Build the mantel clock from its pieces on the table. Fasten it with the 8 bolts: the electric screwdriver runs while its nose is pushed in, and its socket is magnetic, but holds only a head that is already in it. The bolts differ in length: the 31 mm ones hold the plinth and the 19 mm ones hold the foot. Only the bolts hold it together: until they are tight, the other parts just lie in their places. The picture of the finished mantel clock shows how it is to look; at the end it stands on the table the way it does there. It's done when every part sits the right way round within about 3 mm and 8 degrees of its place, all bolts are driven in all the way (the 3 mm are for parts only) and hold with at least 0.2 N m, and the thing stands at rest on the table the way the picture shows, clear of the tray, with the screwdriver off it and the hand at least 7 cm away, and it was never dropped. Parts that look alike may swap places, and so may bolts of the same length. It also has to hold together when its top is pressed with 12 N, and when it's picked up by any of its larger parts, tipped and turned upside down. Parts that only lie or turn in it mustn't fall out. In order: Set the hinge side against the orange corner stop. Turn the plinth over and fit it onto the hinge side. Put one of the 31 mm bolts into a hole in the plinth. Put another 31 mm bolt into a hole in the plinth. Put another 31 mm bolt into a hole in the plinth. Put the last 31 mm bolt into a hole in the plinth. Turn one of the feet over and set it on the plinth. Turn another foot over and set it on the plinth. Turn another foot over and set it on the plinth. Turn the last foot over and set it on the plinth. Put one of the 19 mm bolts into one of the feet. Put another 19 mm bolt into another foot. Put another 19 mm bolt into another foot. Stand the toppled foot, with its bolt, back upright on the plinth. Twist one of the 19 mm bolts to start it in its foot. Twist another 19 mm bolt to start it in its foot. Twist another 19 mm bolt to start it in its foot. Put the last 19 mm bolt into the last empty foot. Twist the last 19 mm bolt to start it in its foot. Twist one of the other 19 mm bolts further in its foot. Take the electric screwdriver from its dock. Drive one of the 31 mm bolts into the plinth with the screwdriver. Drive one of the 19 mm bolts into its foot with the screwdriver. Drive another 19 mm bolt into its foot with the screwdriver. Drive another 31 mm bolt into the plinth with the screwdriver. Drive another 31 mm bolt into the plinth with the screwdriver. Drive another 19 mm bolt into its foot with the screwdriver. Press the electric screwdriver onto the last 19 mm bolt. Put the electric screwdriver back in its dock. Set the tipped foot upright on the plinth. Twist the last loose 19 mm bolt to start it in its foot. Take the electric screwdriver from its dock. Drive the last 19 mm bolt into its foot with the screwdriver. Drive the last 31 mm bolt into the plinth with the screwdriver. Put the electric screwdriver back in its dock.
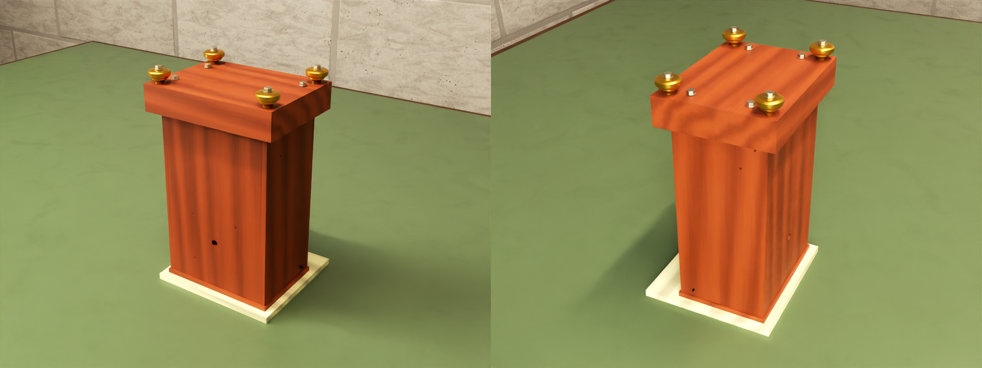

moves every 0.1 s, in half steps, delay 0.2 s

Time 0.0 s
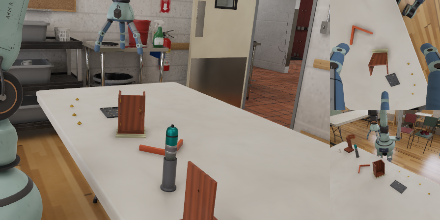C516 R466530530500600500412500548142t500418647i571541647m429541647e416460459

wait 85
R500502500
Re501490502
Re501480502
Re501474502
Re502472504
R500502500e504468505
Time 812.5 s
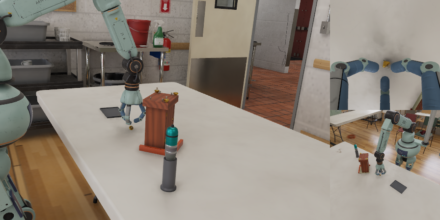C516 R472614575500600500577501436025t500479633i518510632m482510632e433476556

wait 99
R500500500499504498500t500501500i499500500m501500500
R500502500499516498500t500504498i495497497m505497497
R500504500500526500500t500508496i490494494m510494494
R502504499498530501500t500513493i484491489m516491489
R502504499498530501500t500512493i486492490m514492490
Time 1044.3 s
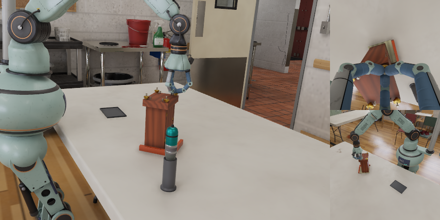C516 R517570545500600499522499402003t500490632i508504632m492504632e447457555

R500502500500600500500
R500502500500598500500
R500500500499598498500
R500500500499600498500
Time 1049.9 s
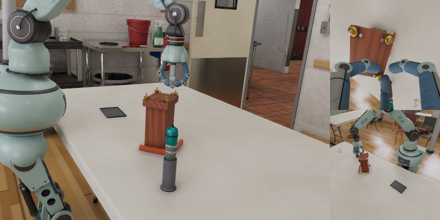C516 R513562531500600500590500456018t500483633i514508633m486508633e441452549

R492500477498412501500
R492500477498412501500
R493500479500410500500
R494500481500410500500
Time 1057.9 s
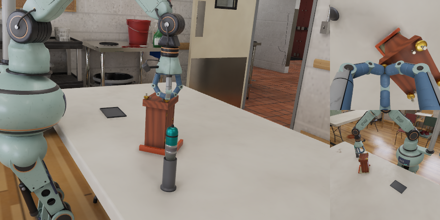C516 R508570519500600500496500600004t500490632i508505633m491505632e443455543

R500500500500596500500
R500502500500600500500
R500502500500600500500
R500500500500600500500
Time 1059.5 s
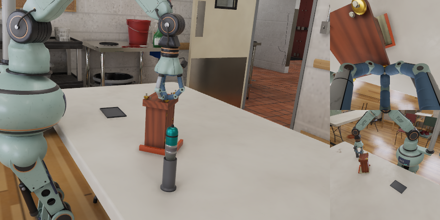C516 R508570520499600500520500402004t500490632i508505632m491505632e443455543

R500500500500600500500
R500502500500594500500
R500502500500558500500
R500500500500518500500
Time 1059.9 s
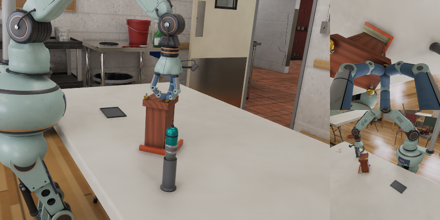C516 R508570520499600501448500415002t500490632i507504632m492505632e443455543

hold
Rt500499500i501501500m499501500
Rt500496500i503502500m497502500
Rt500494500i505503500m495503500
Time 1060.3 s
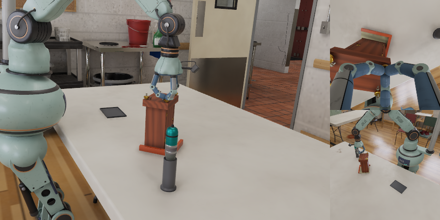C516 R508570520499600501441500419003t500490632i507504632m492505632e443455542

Rt500494500i506504500m494503500
Rm495502501
R500498500t500498501i503502501m497501501
hold
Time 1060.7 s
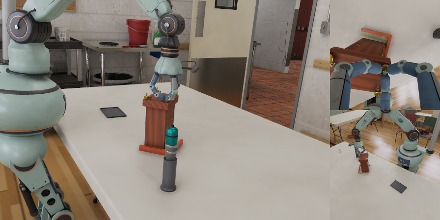C516 R508570520499600501441500419015t500484632i513508632m487508632e443455543

R500496500
R500492500
R499486498
R499482498
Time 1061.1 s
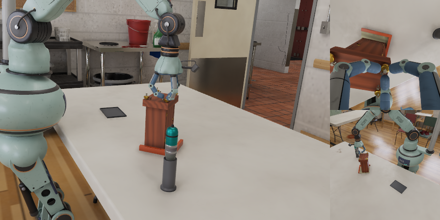C516 R508569520499600501441500419018t500483633i514509633m486508632e443455543

R500478500
R501476502
R500476500
R500478500
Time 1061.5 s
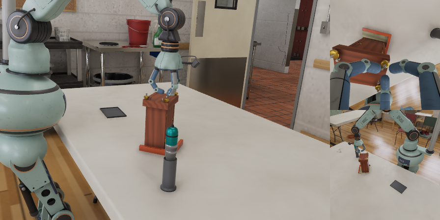C516 R508564519499600501441500419018t500483633i514509633m486508632e441453543

hold
hold
R502500499
hold
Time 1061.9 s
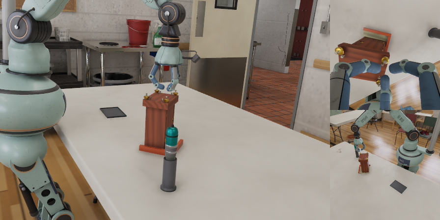C516 R508562519499600501441500419018t500483633i514509633m486508632e440452544

hold
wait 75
R499496494500502500500
R498484481500504500500
R500482461501510502500t500494500i506503500m495503500
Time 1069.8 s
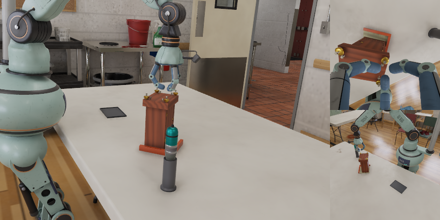C516 R508561519499600501441500420018t500483633i514509633m486508632e440452543

R506492434500516504500
R510502413499520503500t500491500i509504500m492505500
R509504405501524502500t500494500i506503500m493504500
R507502399501524502500t500492501i507504500m492504500
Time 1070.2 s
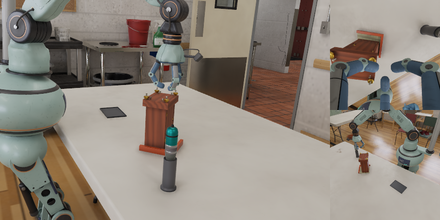C516 R509559505498600501432499427030t500477633i520511633m481511632e441455537

R506502393498522501500t500493501i506504501m493504501
R506502393497522499500i507504503m493504503
R506500397497520497500t500494505i507504506m494504506
R504500409497516497500t500495506i508505510m492505510
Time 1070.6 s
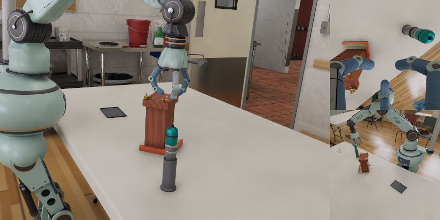C516 R511559482497600502420499440048t500468634i527516634m472516633e444464524

R503502420498516496500t500493508
R504508437498512496500t500495505i503502504
R504518463497506499500
R502522484t500498501
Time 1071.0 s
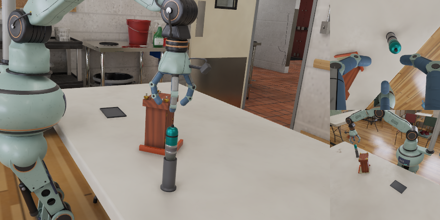C516 R511560465499600501414500449065t500461642i535521643m464521643e445474514

Rt500500499
Rt500501500
R500500500t500499500
Rt500499501
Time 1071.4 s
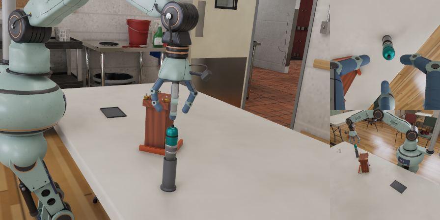C516 R512563463499600500413500450066t500460642i535521643m464521643e445476513

hold
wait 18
R500508496
R504522485
R505540481
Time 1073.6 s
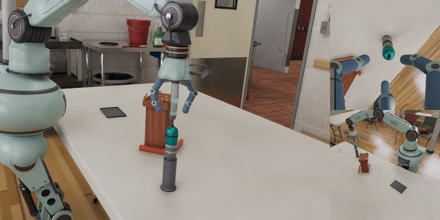C516 R512563463499600500413500450066t500459643i535521643m464521643e446477513

R503562488
R501558497499500498500
R501530502
hold
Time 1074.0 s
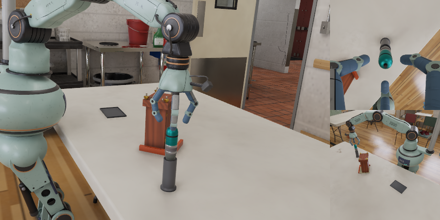C516 R512574460499600501413499450066t500459643i535521643m464521643e448484510

hold
hold
hold
R500516500t500501500i498499500m502499500
R500548500t500506499i493496498m508495498
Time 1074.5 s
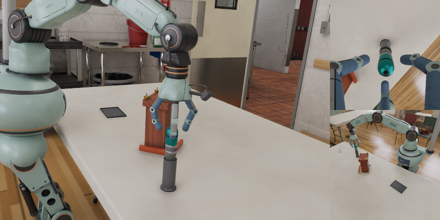C516 R513576460500600500413500450066t500459643i535521643m464521643e448484510

R499566498t500510497i487492496m513492496
R499564498t500512497i485491495m515491495
R500550500t500508497i490494496m510494496
R501538502t500493500i509505501m491505501
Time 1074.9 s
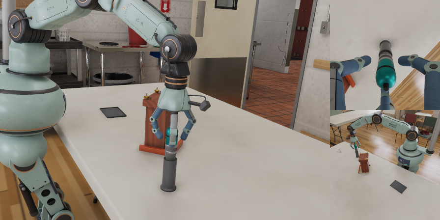C516 R512586460500600500413500450048t500466642i527516640m473515641e449490509

R500524500i514508503
Ri514508503m487508502
Ri506503501m494504500
R500500500i501501500m498501500
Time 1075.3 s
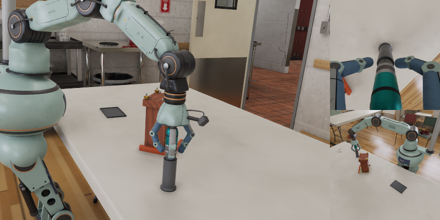C516 R512593460500600500413500450056t500463641i531518641m470517641e450493508

hold
R500502500
R500502500
R500504500
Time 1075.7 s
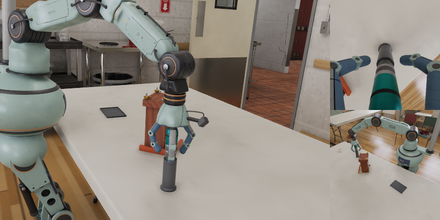C516 R512593460500600500413500450063t500461641i534520641m466520641e450493508

hold
R500502500
R500502500
R500504500
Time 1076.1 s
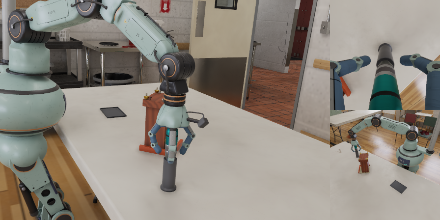C516 R512594460500600500413500450063t500461641i534520641m466519641e450494508

hold
R500504500
hold
R500502500
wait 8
Rt500504496i496497494m504498494
Rt500505494
Ri496497494m504498494
Ri496498496m504498496
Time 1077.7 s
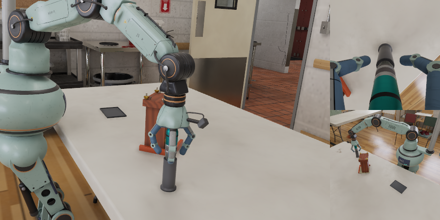C516 R512594460500600500413500450057t500463639i532518638m468518638e450494508

Ri496498497m504498497
Rt500501498
Rt500503501i494497497m506497497
Rt500511497i486492493m514492493
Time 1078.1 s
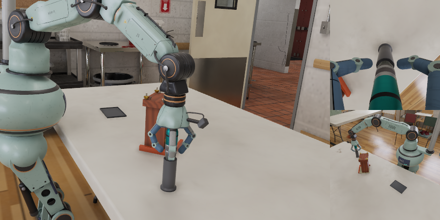C516 R512594460500600500413500450048t500466635i527516633m473516633e450494508

Rt500516493i481489488m519489488
Rt500511493i487493493m512492493
Rt500510494i484491492m515491493
Rt500514491i478488486m521488487
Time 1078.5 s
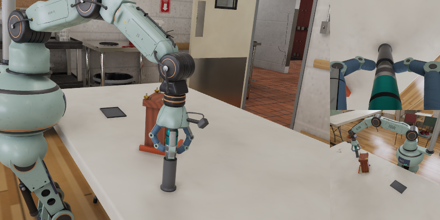C516 R512594459500600500413500450029t500476632i520511629m481511629e450494508

hold
hold
Rt500513492i480489486m520489487
Rt500512492i481489487m519490488
Rt500511493i481490488m518490489
Ri482490489
Rt500510493m517491490
Rt500510494i483491490
Rm516491491
Rt500509494i484491490
hold
Ri484491491m515492491
hold
Ri484492491
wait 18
Rt500509495
hold
hold
hold
Rm515492492
Ri485492491
hold
hold
hold
hold
Rt500508495
hold
hold
hold
hold
hold
hold
hold
hold
R503498503
R506478499
R508452499
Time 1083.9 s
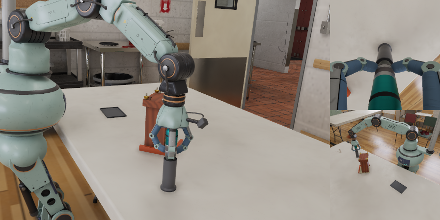C516 R512594459500600500413500450028t500477632i519510631m481510631e450494508

R506422498
R502408499m514494491
R501400502i486493491
R498404510i486493492m514494492
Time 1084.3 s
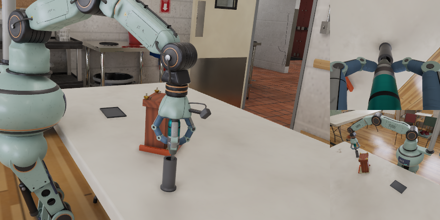C516 R513582459500600500413500450028t500476632i519510631m481509631e449487509

R495410528501500502500
R492424551502498504500
R489434576503496503500
R487442591503496503500
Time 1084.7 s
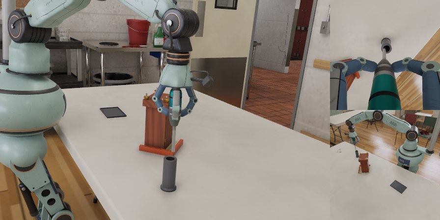C516 R512563463499600500413500450028t500476632i519510631m482509631e445474515

R485446591501494502500
R484450590501494502500
R484450590500494500500t500508495
R485452591499492498500
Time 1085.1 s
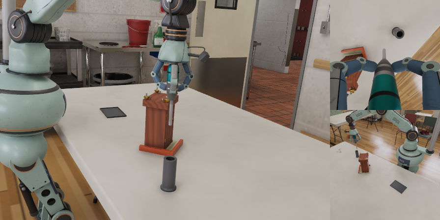C516 R510550483498600501416499446028t500476632i519510631m482509631e440458527

R484454594499490498500
R481460593501490497500
R480470591502490499500
R482480584503490501500
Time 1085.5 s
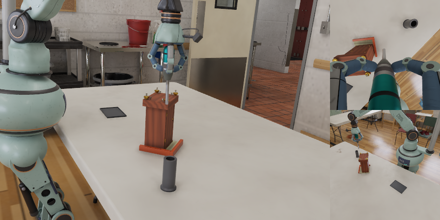C516 R506540503500600499419500441029t500476632i519510631m482509631e432446540

R487490571501492502500
R491500556501494502500i486492492
R495512535503496501500
R498518516
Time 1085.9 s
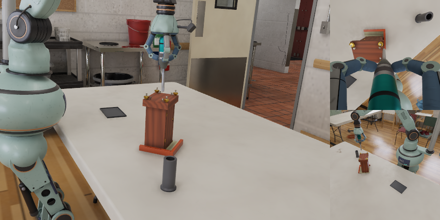C516 R503537520500600500423500436028t500476632i519510631m482509631e427441548

hold
R500502500m513494492
hold
R500498500500498500500
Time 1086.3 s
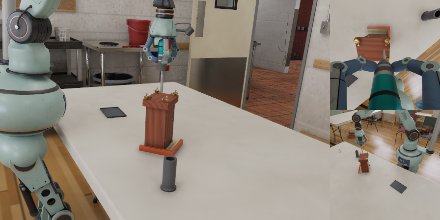C516 R502540523500600501424500435028t500475632i519510632m482509631e427441548

Ri487493491
R500498500500500500500
hold
hold
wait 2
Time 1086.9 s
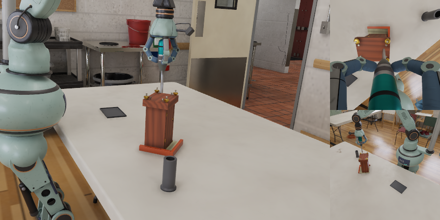C516 R502540524500600501424500434028t500475632i519510632m482509631e427441548

Ri486493491
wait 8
Ri487492491
hold
hold
hold
Ri486493491m513493491
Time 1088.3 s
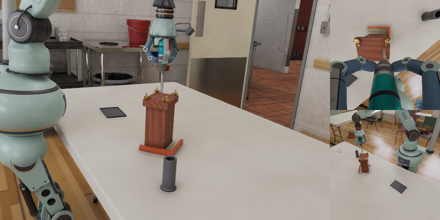C516 R502540524500600501424500434029t500475632i519509631m482509631e427441548

hold
hold
hold
hold
hold
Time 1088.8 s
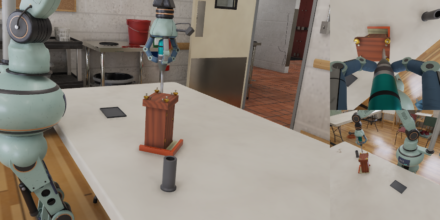C516 R502540524500600501424500434028t500475632i519510631m482509631e427441548

hold
Ri486492491
hold
hold
hold
hold
hold
hold
hold
hold
hold
hold
Ri487492491
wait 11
Ri486492490
R501498497
R504498494
R504500489
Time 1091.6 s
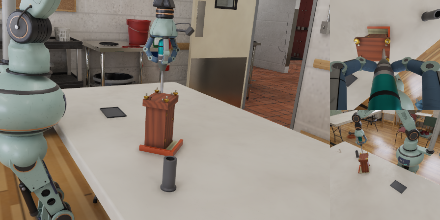C516 R502540523500600501424500434028t500475632i519509631m482509631e427441548

R504502489t500509495m514493491
R505502491i486491490
R504502494
R501504497
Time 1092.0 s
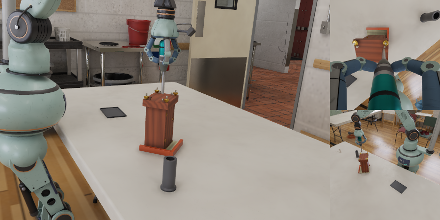C516 R504540521500600501424500435028t500475632i519509631m482509631e429442547

R501504497
R500506500
R500506500
R500506500m513493491
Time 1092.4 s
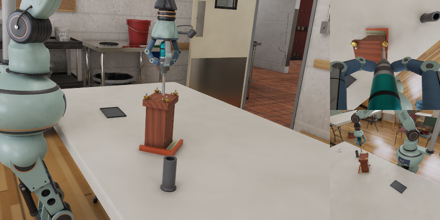C516 R504542521500600501424500434028t500475632i520509631m482509631e429443547

R500506500
R500506500
R498506501
R498508501
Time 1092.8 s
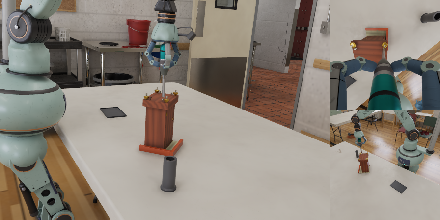C516 R504544521500600501424500434028t500475632i520509631m482509631e430443547

R500510500
R500510500
R500510500m514493491
Rt500510495i485491490
